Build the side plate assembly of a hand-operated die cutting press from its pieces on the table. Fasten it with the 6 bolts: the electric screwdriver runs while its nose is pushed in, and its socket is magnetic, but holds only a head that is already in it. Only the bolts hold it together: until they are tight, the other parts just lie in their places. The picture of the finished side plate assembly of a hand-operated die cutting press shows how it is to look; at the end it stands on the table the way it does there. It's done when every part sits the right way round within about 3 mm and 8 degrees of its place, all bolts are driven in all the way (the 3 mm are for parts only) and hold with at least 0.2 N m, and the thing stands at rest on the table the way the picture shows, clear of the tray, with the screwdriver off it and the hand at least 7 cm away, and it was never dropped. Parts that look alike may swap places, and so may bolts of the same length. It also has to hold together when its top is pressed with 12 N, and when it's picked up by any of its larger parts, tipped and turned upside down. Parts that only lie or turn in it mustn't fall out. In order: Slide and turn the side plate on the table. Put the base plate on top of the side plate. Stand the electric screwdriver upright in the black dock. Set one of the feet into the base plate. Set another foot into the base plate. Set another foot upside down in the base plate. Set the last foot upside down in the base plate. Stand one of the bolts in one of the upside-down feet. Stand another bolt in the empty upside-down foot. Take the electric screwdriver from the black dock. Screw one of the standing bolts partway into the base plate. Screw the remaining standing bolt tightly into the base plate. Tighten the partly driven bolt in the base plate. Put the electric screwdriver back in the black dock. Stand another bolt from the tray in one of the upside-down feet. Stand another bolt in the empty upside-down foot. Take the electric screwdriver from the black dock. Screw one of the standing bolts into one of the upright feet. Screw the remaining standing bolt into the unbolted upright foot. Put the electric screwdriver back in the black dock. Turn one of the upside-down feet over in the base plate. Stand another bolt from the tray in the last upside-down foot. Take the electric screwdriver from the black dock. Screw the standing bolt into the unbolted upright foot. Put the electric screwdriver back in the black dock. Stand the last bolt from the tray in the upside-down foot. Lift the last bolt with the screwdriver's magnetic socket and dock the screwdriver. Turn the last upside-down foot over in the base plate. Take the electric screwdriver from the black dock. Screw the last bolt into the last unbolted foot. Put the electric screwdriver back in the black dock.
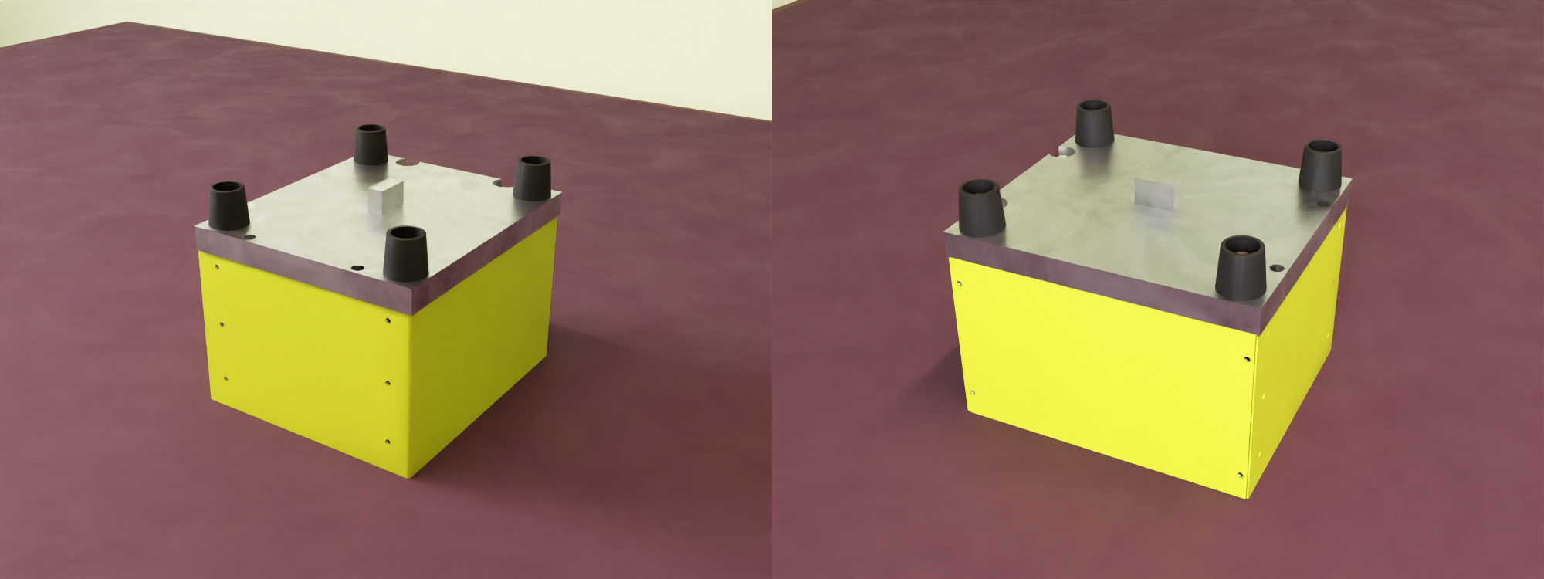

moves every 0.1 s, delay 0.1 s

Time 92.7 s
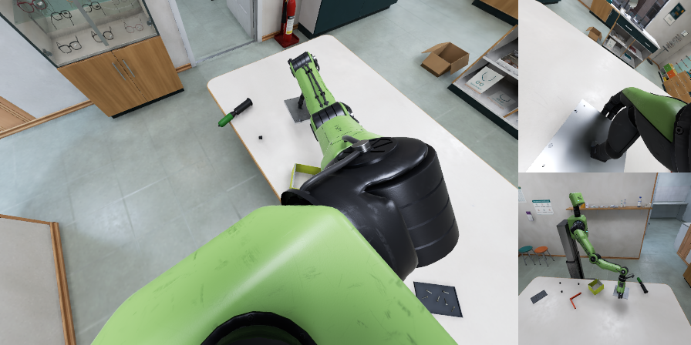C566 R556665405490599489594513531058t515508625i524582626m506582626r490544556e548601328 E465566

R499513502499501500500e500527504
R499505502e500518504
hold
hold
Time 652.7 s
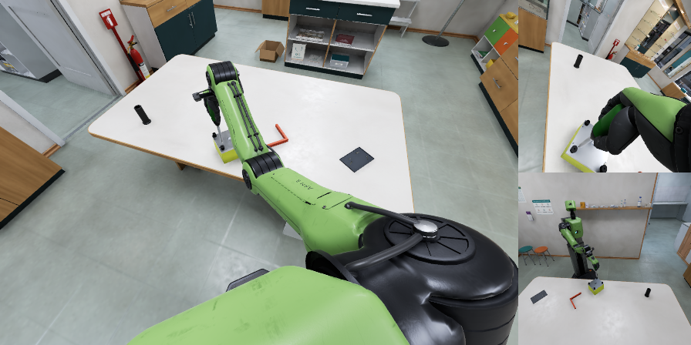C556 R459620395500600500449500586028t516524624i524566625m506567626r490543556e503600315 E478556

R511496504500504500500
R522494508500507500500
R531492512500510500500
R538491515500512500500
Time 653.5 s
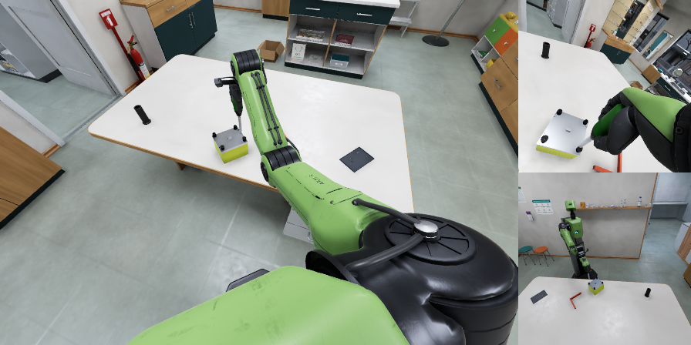C556 R482615404499600501473499596028t516524624i524566625m506567626r490543556e515600320 E478556

R518494505500505500500t504532489
R509497502500503500500
hold
hold
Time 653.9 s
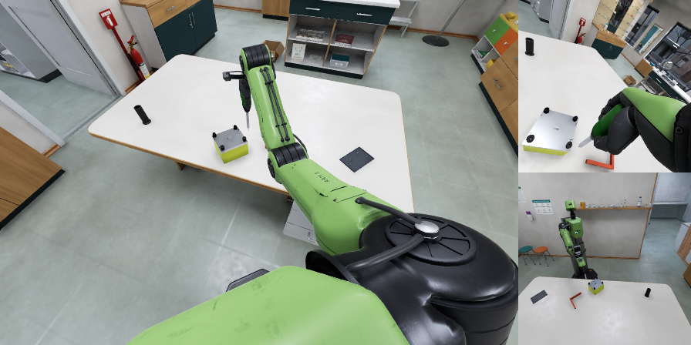C556 R489613406499600501480499598028t516524624i524566625m506567626r490543556e519599322 E478556

hold
B501500500
R499498500 B508500502
R496498500500499500500 B521500507
R492500501500498500500 B533500506
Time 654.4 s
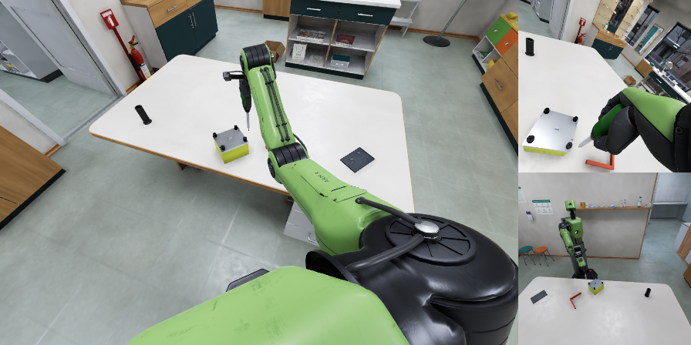C556 R489613406499600501480499598028t516524624i524566625m506567626r490543556e518599323 E478556

R496503504500500499500 B536499499
R505502503 B528499497
R511497499500502500500
R510494494
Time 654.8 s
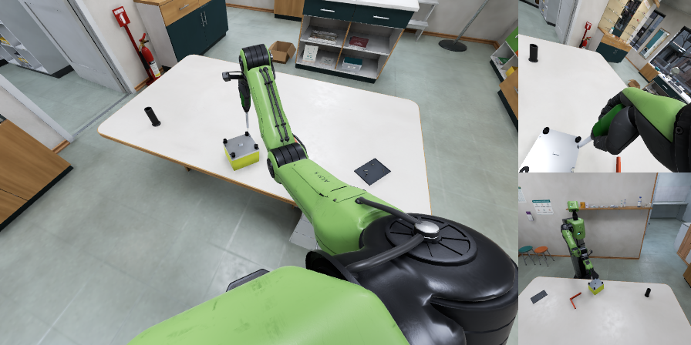C557 R489614406500600501479499598028t516524624i524566625m506567626r490543556e520599320 E478556

Rt503532488
R495496497501499500500
R490501503
R493501503499499500500
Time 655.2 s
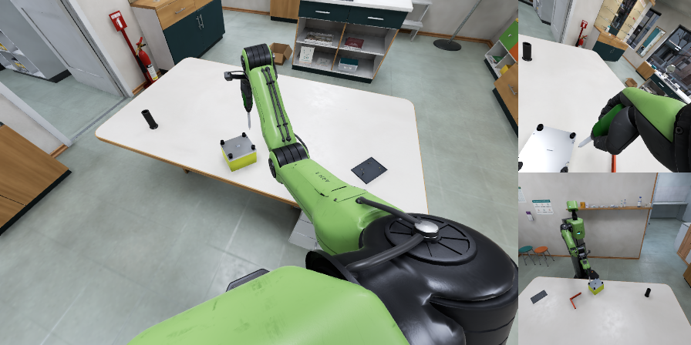C556 R489612407499600502480498598028t516524624i524566625m506567626r490543556e519599323 E478556

R500498499
hold
R502498498501500500500
R501500500
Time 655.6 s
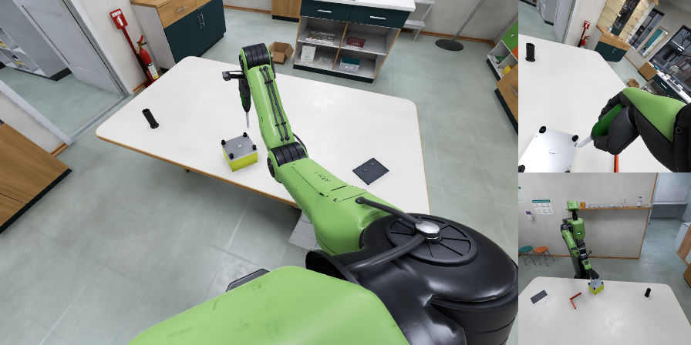C556 R488613406499600501479499598028t516524624i524566625m506567626r490543556e518598322 E478556

R499499501 B500500500
R498503503
R496511506
R496518509
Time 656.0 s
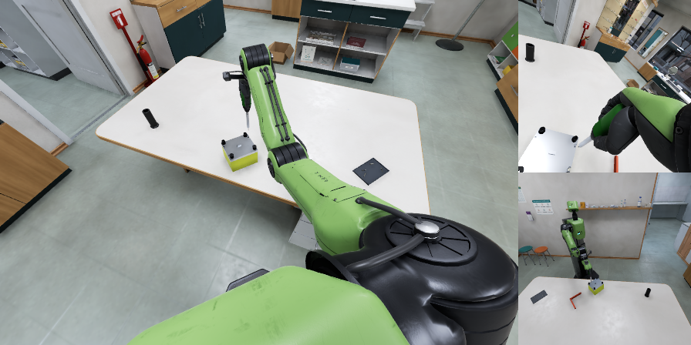C556 R488613407499600501479499598028t516524624i524566625m506567626r490543556e519598322 E478556

R498519510
R499513507500500500500
R500505503
hold
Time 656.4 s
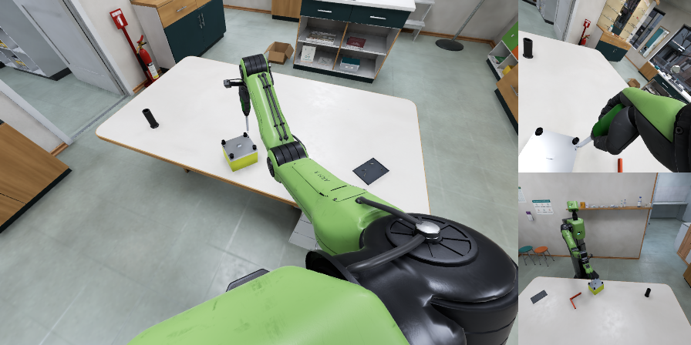C556 R487621411499600501479499598028t516524624i524566625m506567626r490543556e519598322 E478556

hold
R500498499
hold
Rt502532488
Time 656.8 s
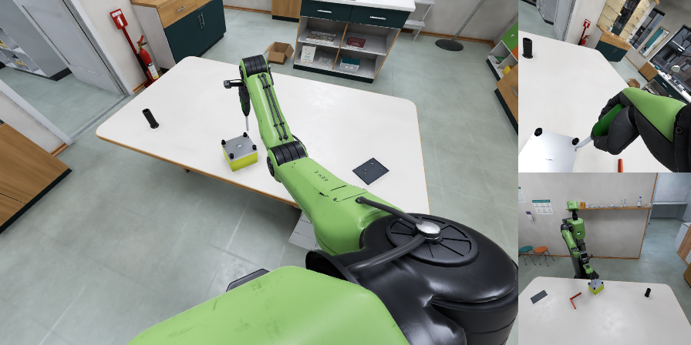C556 R487621411499600501479499598028t516524624i524566625m506567626r490543556e519598322 E478556

hold
hold
Rt503532489
hold
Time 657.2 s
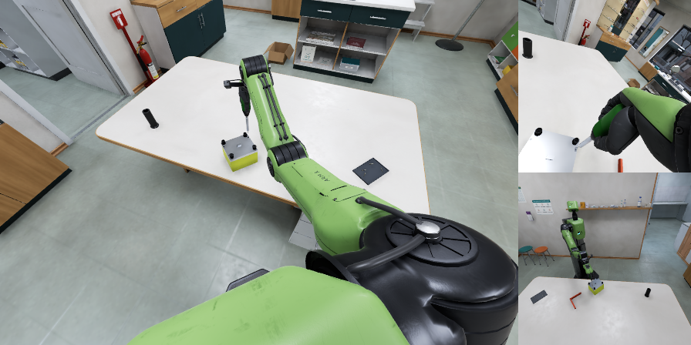C556 R487622411499600501479499598028t515524624i524566625m506567626r490543556e519598322 E478556

hold
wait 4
R500500500
R501502501
R501506501t504532489
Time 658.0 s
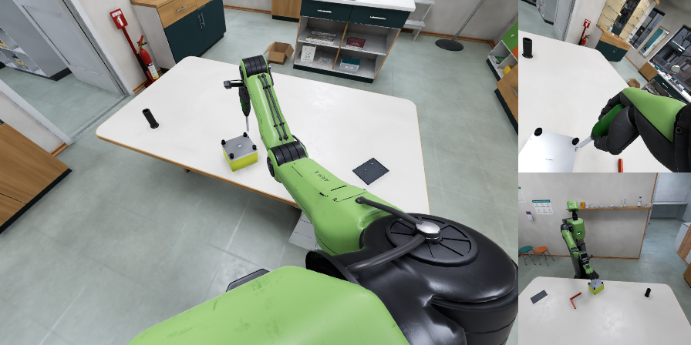C556 R487622411499600501479499598028t515524624i524566625m506567626r490543556e519598322 E478556

R501510500499501500500
R501511498
R501510498500500500500
R501508499
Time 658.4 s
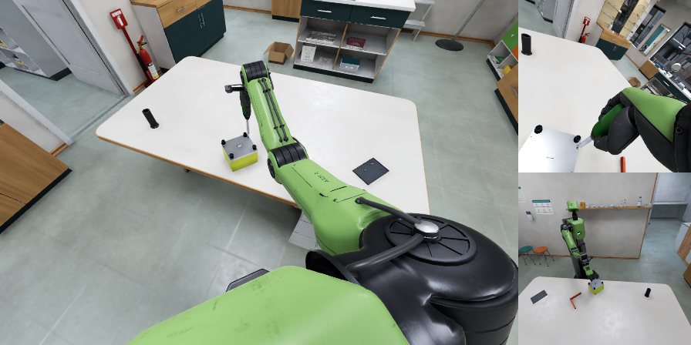C556 R488627411499600500480500598028t516524624i524566625m506567626r490543556e519599322 E478556

R500506500
R499503500
R499501500
hold
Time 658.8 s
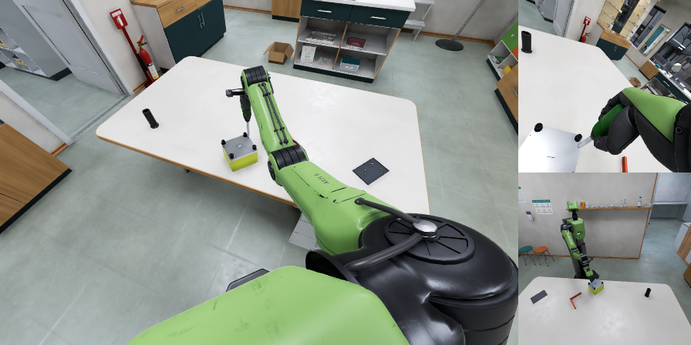C556 R488629411499600500480500598028t516524624i524566625m506567626r490543556e519600321 E478556

R500499500
hold
hold
hold
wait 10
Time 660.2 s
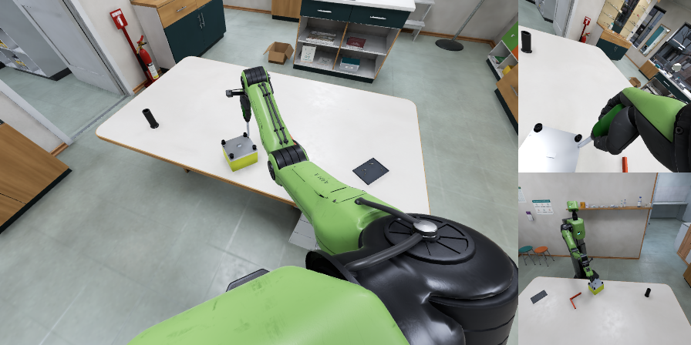C556 R488630411499600500480500598028t516524624i524566625m506567626r490543556e519600321 E478556

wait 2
R500500500
R500501500
R500501500
R500501500
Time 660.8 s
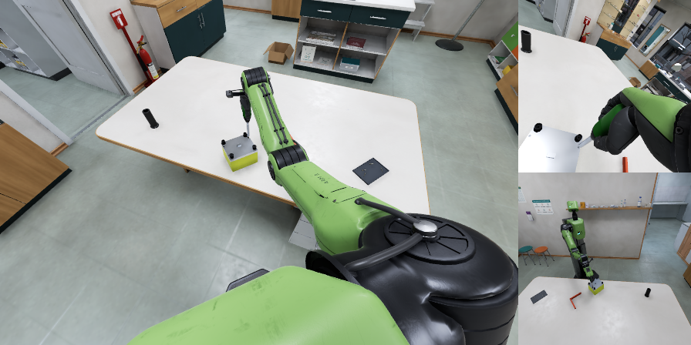C556 R488630411499600500480500598028t516524624i524566625m506567626r490543556e519600321 E478556

R500501499t504532488
R500501499
hold
hold
